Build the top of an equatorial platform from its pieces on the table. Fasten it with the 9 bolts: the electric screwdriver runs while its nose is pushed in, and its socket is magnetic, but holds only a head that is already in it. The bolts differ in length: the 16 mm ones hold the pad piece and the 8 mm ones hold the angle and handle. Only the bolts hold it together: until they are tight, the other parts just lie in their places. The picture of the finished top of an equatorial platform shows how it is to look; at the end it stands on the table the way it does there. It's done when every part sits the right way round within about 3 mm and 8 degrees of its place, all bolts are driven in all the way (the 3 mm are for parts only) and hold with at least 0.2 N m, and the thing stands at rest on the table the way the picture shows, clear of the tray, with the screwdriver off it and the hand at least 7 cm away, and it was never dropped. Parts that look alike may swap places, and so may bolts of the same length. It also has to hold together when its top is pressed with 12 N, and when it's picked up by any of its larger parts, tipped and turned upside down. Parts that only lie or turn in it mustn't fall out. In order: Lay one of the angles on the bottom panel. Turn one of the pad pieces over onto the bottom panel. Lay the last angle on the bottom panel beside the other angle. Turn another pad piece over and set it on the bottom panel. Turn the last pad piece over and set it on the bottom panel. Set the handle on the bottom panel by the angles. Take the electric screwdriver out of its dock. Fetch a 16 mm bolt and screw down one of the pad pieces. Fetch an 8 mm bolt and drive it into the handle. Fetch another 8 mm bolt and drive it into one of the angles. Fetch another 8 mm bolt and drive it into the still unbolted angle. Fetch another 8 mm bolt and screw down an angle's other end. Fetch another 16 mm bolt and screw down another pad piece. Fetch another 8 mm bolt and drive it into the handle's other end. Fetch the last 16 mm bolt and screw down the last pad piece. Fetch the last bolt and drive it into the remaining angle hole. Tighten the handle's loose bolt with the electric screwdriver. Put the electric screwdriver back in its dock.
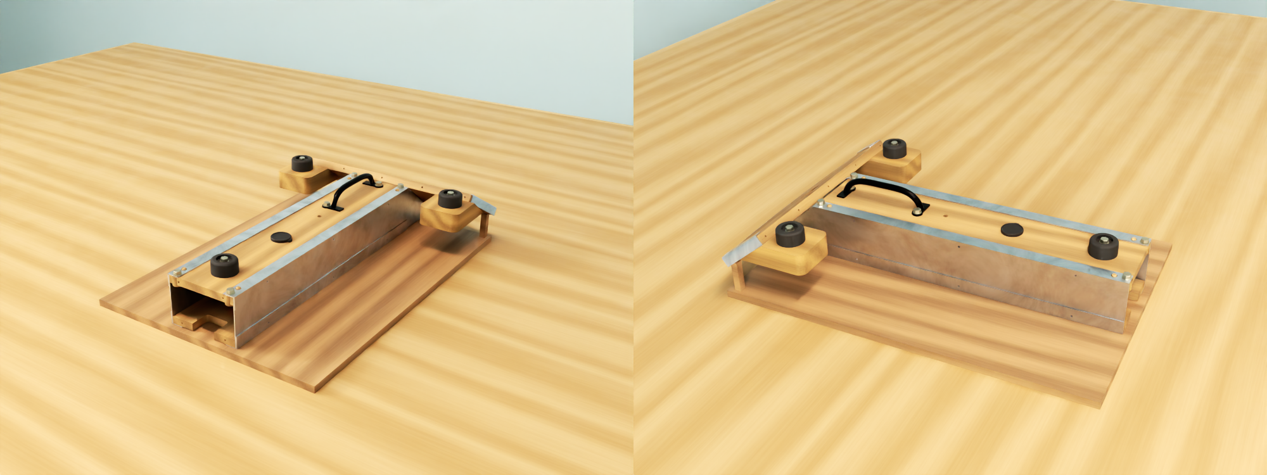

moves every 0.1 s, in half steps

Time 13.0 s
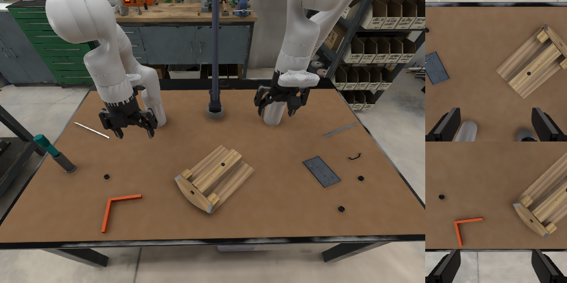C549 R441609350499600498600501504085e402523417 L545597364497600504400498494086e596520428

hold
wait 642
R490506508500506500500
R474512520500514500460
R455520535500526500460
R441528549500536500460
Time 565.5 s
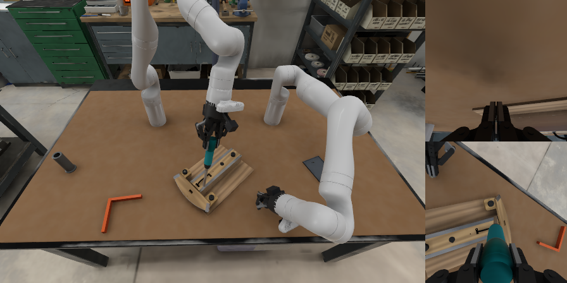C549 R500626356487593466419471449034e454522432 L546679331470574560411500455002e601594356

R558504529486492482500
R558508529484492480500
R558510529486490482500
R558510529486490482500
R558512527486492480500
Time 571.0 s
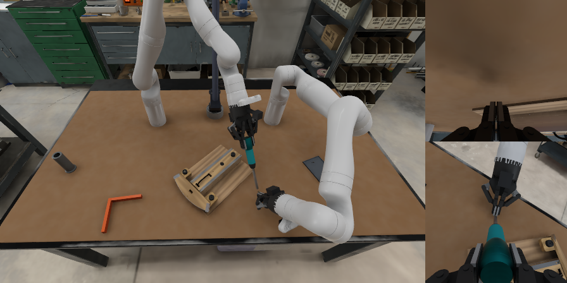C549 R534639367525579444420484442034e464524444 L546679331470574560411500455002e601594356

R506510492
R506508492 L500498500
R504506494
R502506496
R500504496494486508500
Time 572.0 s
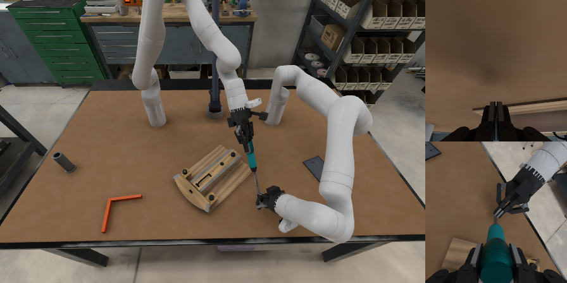C549 R535642365526579444458457420034e464525439 L546679331470574559411500455002e601594356

R500500500487454532500e481498466 L500498500496500498500
R500500498485452532500e475498456 L500496498492500496500
R500500500485452532500e475500450 L502496498490500496500
R500500498487452532500e473502444 L500498502492500496500
R500500498487452532500e475504448 L502498500492500496500
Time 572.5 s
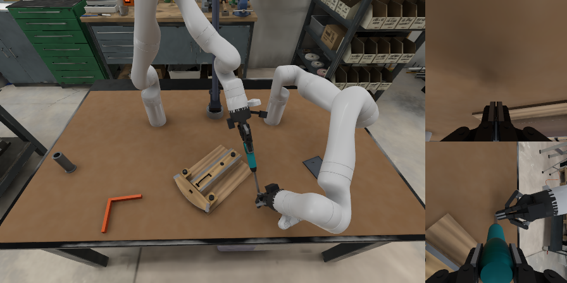C549 R535642365527579445510441420034e458525428 L546678331473580553411500455002e602588358

R502500498487454532500e477508448 L500496500494500496500
R502500498487454532500e479510448 L500498500496500498500
R500502498487454532500e479512448
R500500498488460526500e481512452 L500498500
R500500500494478514500
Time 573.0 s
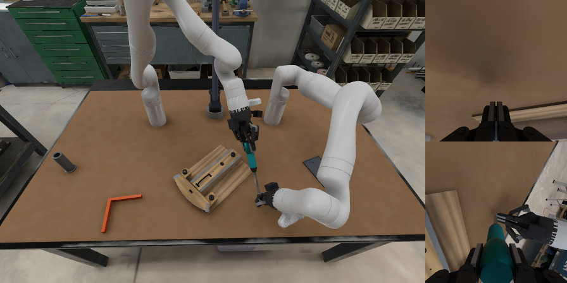C549 R535642365526579445554441440034e453527415 L546678331474582551411500455002e602584359

hold
hold
hold
hold
hold
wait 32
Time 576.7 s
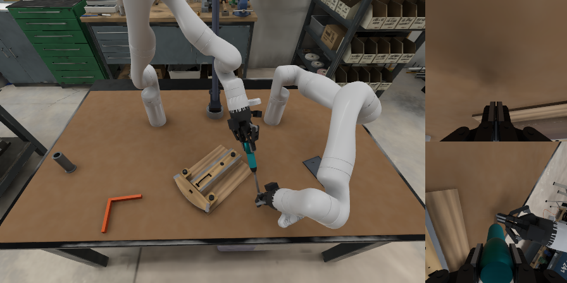C549 R535642365526579445555441440034e452527415 L546678331474582551411500455002e602585359

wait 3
L500498500500500500514
L500500500498500500503
hold
R498486502 L504492496500498498500
R492474512500500500500 L508474488
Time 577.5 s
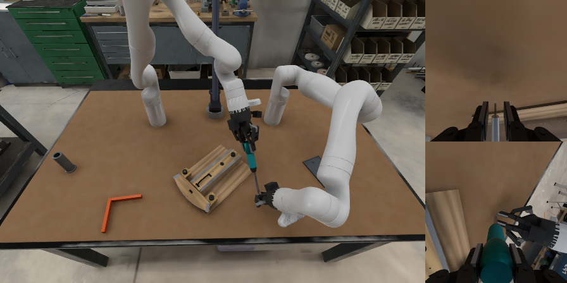C549 R535642365526580446555442440034e452527414 L546677331474582551411500454020e603584359

R480462506506504500500e462488505 L514464488502488492500
R466458487516512500500e444494479 L522472496504474484500
R455454465522518500500e433500463 L526486508506466480500
R453460457526518500500 L526492514504464478500
R453466451528520500500 L522496514504464478500
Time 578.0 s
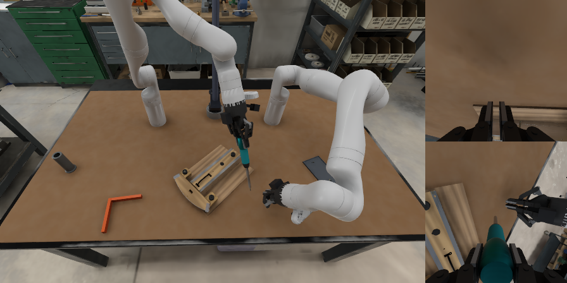C549 R526631361521587456548452427034e438526410 L552671330474585547424513436008e604576363

R449468443530524502500 L524500518506460476500
R443466437532528501500 L528500520506454474500
R439468433534530503500 L528498522504452474500
R439470429534530505500e501528452 L528498522504452474500
R443474433532530507500e527528462 L530500520504450476500
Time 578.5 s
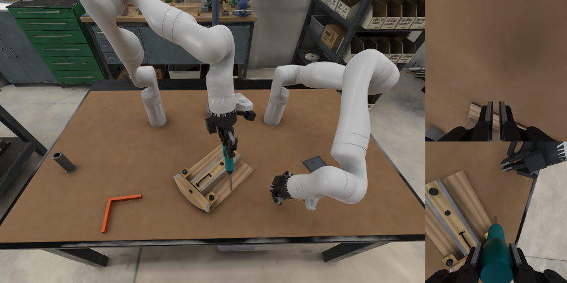C549 R511623345511597480528478407034e432532397 L560672335477588540462530413008e605565369

R443476433528530510500e543530467 L528500520504450476500
R451486443524526510500e545534463 L530500520504450476500
R463498455518522508500 L526500522504450476500
R478512470512514506500 L530498520504448476500
R488520484506506504500 L530500522504448476500
